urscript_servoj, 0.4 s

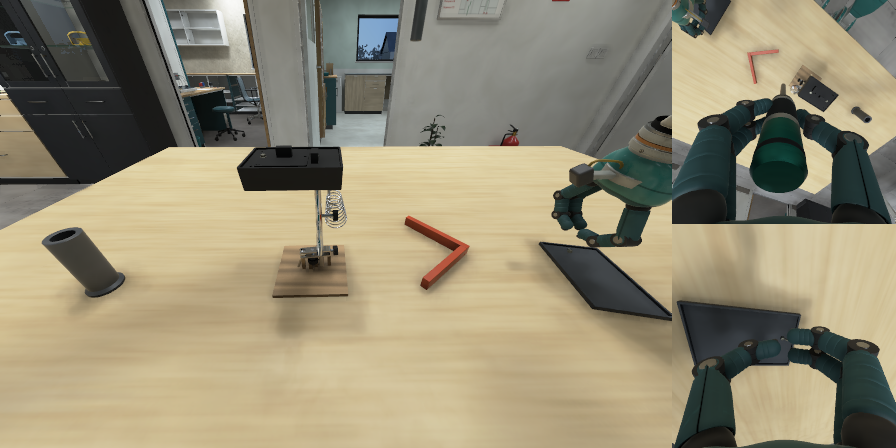R joints 48 70 -47 90 70 -73 28, 501 -409 53, 17 -4 -98, 99 2 17, 6, tips 0 -12 129, 12 11 131, -12 11 131. L joints 128 18 -72 45 110 -108 0, 478 -76 448, -1 -1 -100, -51 86 0, 22, tips 0 19 144, 12 -20 146, -12 -20 145. Torso joints 476. Base. Head 0 35. Camera 196 0 286, 82 0 -58, 0 -100 0
servoj([0.8448, 1.2175, -0.8136, 1.5679, 1.2206, -1.2791, 0.4962]) # right
rq_move(243) # right
set_thumb([0.000, -0.012, 0.129]) # right
set_index([0.012, 0.011, 0.131]) # right
set_middle([-0.012, 0.011, 0.131]) # right
servoj([2.2274, 0.3120, -1.2587, 0.7818, 1.9282, -1.8821, -0.0032]) # left
rq_move(211) # left
set_thumb([0.000, 0.019, 0.144]) # left
set_index([0.012, -0.020, 0.146]) # left
set_middle([-0.012, -0.020, 0.145]) # left
set_torso([0.476])
set_base([0.000, 0.000, 0.0000])
set_head([0.0011, 0.6126])

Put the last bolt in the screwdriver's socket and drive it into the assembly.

servoj([0.8445, 1.1767, -0.8611, 1.4761, 1.0982, -1.2518, 0.4799]) # right
rq_move(242) # right
set_thumb([0.000, -0.012, 0.130]) # right
set_middle([-0.012, 0.012, 0.131]) # right
servoj([2.2270, 0.3123, -1.2584, 0.7816, 1.9290, -1.8823, -0.0035]) # left
rq_move(242) # left
set_thumb([0.000, -0.005, 0.134]) # left
set_index([0.012, 0.000, 0.138]) # left
set_middle([-0.012, 0.000, 0.137]) # left
set_base([0.000, 0.000, -0.0002])
